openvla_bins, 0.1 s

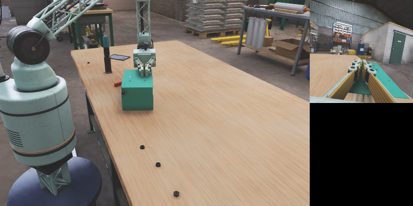R -48 -148 1133, 3 47 -88, -100 4 -2, 6. Base. Camera 538, 0 -89 -46

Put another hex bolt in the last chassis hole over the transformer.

128 129 128 128 128 128 10 128 128 128
